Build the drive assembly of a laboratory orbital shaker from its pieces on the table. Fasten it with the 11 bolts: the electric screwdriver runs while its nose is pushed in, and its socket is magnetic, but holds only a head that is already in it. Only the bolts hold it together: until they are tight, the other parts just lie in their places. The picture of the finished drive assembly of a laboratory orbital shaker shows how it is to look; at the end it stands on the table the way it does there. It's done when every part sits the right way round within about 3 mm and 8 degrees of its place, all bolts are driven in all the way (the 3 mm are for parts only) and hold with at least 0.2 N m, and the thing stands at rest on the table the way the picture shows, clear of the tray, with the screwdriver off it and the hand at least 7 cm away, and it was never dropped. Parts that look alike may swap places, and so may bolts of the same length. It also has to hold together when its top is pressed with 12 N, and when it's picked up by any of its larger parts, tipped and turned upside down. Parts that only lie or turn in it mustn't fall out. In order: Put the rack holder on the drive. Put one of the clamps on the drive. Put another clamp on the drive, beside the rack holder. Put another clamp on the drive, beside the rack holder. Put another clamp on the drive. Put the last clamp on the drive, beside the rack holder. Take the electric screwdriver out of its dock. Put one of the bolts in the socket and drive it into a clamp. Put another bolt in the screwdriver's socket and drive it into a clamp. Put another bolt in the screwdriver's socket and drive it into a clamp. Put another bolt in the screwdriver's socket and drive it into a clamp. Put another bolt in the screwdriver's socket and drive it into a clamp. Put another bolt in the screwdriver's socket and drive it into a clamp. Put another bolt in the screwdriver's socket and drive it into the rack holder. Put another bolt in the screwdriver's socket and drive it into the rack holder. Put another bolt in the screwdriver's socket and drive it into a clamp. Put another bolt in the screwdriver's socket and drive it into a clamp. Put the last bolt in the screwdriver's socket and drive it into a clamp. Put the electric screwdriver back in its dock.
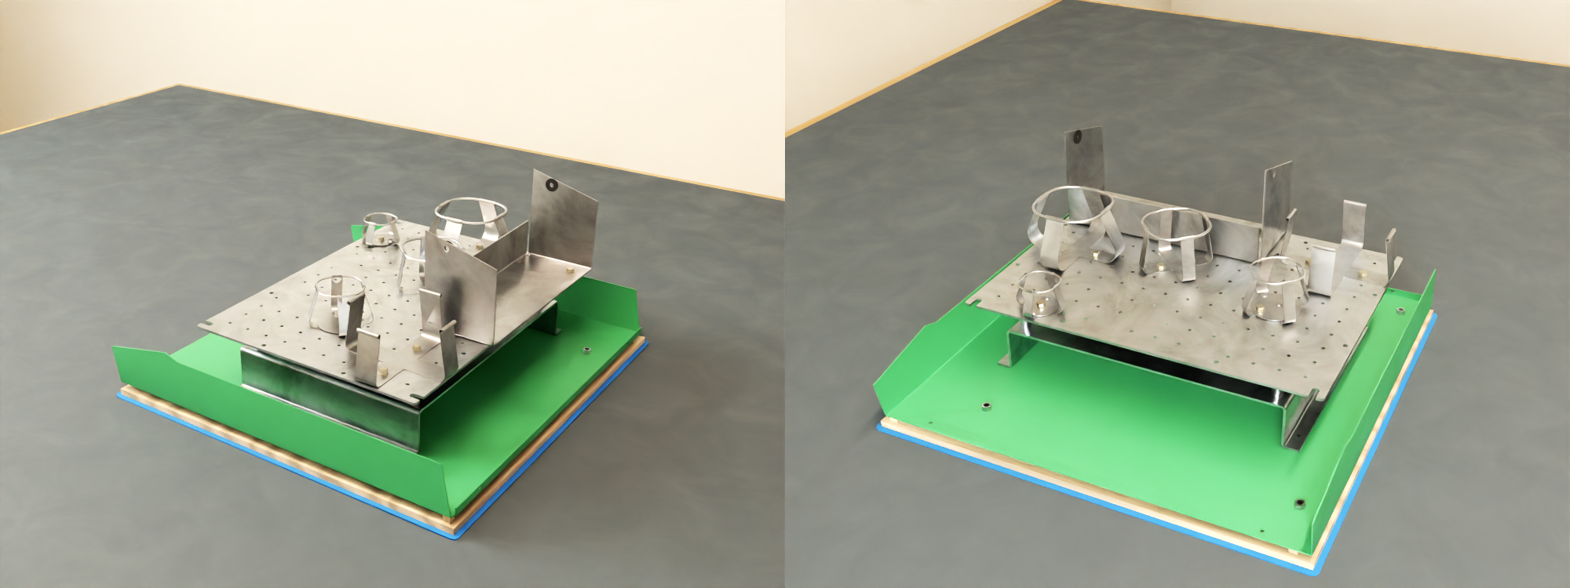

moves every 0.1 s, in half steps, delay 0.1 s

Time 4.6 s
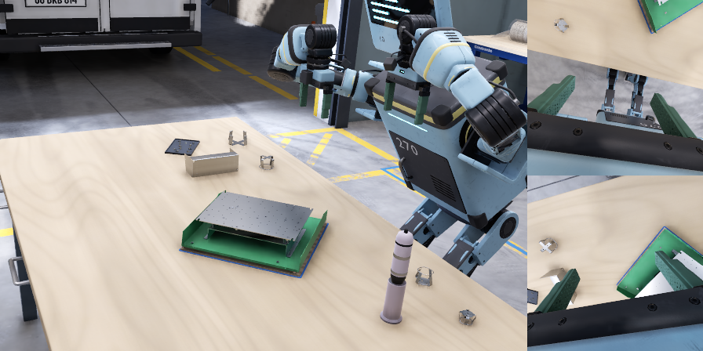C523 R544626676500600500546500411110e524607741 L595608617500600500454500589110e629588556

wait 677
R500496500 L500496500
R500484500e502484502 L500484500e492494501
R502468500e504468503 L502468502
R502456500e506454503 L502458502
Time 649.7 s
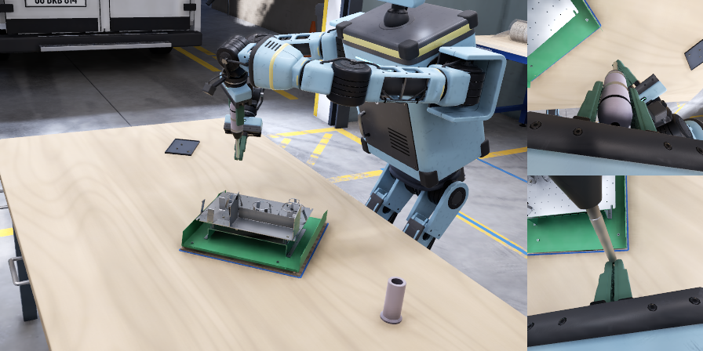C523 R491665671491578438401500514001e503604780 L489629656506593537456469584036e557586606

hold
hold
hold
L500500502502502498500
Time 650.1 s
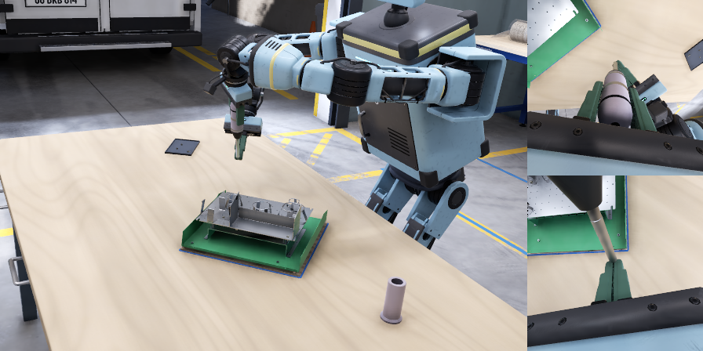C523 R491665671491578438401500514000e503603780 L489629656505593536456470584036e557586606

L501496504
R500498498 L502494502
R500500500500500500500 L500498500500500500500
L500500500
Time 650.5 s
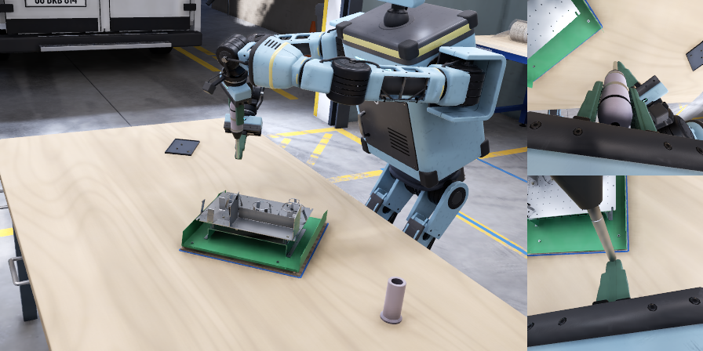C523 R491664671491578438401500514000e503603780 L489629656506593535456471585036e556585607

hold
hold
hold
hold
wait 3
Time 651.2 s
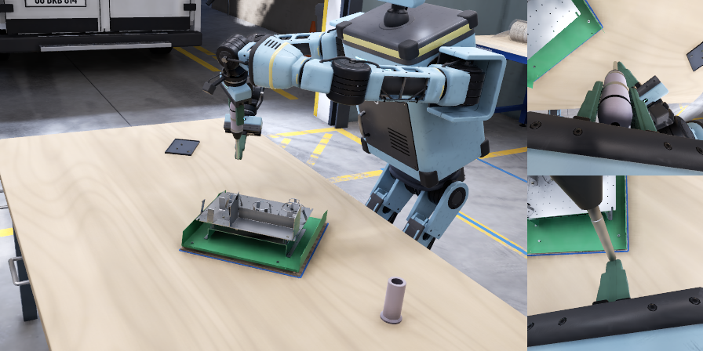C523 R491665671491578438401500514000e503603780 L489629656506593535456471585036e556585607

hold
L500498500502500500500
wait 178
R500500500500500500514
R500500500500500500512
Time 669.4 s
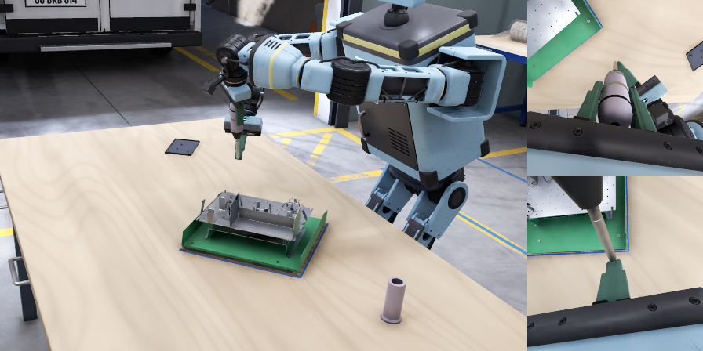C523 R491665671491578438401500514000e503603780 L489629656506593535456471585036e556585607

hold
hold
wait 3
R503496504 L499492496
R503492508500500500497 L501484492
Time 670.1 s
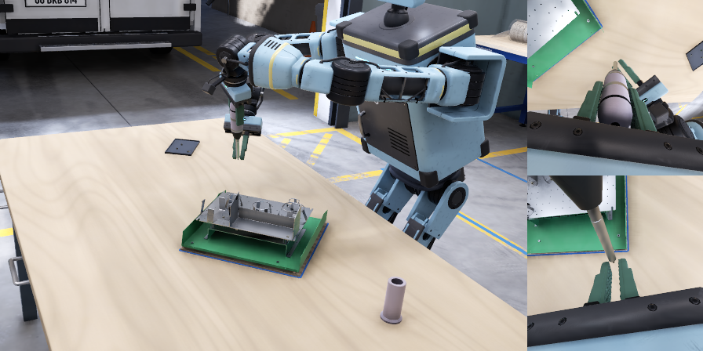C523 R491664671491578438401500514012e503603780 L489629656506593536456471585036e556585606

R500484514500500500506 L502478486498500500500
R497478523 L501476478
R490482534504498499500 L501476464496500501500
R483496543508496501500 L505480445492498501500
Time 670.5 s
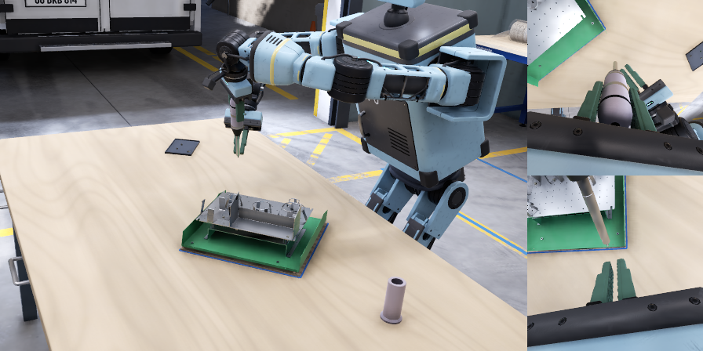C523 R490661676492579439401500513008e504601784 L489624650506594534456472585036e557583605

R474510550512494500500 L506480425488498502500
R463518559514492500500 L506476408486500502500
R453522569518492502500 L507474400486500502500e521474463
R448526578520492501500e511488519 L511478404486498502500
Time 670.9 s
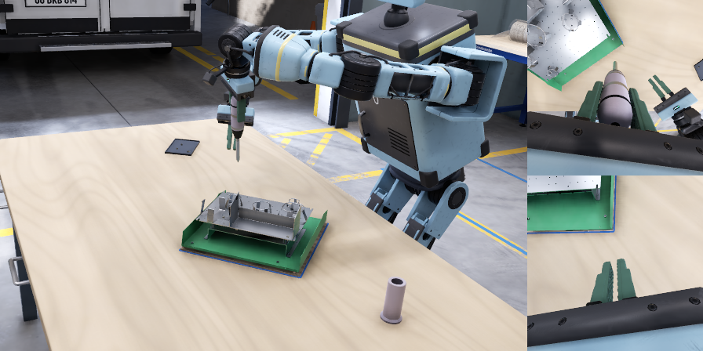C523 R483664689494585447400498508008e507599790 L491620632505597524456480587036e561579597

R445528584520490501500 L513480403486498502500
R445528586520490501500 L511480404486498502500
R447532588520490501500 L509492402484498500500
R445526586520490501500 L507496402484498502500
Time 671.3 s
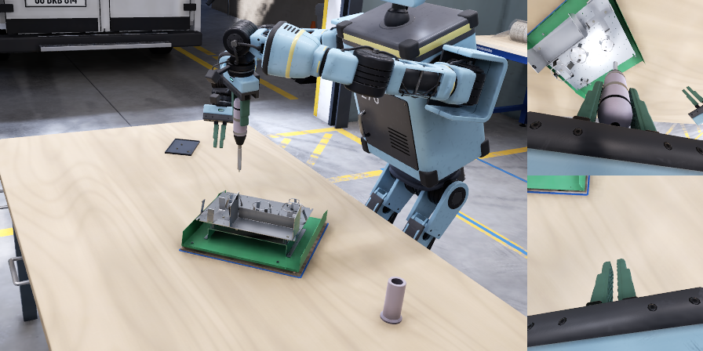C523 R471670707497592460400497500008e509598794 L493617611503599514455489588036e566575590

R445522588522490501500 L508500404486498502500
R447520588522490501500e500492502 L508504410486498502500
R445520586520490501500 L507514429488500502500
R443522586520490501500 L503530447492500501500e510506485
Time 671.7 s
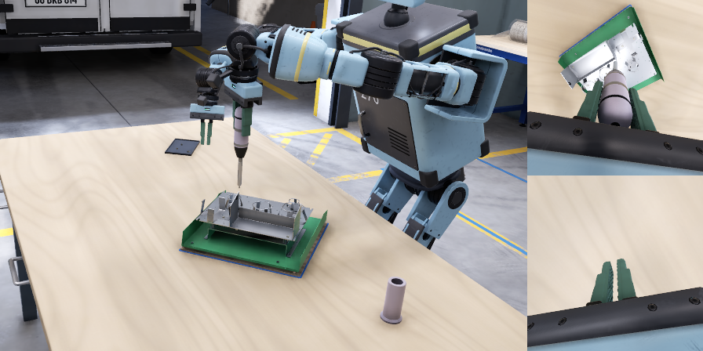C523 R459675726499597475400497492008e510597794 L495619592502600503454498589036e570576584

R443524584520492501500 L500546470496500501500
R439522587521492503500 L500556484
R441518585521490503500 L499560494
R444518582522490501500 L498556500
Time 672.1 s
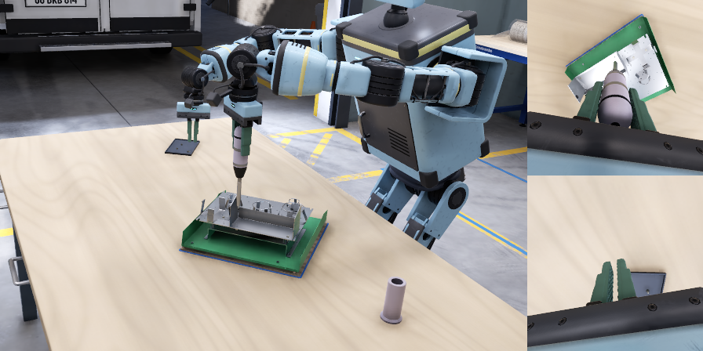C523 R446679745499599489401497484008e508599791 L494630587501600502454499589036e570581582

R448520578520490501500e482504468 L498544502
R451522573518492502500 L500526502
R458518562516494502500 L500510502
R470516550512494502500
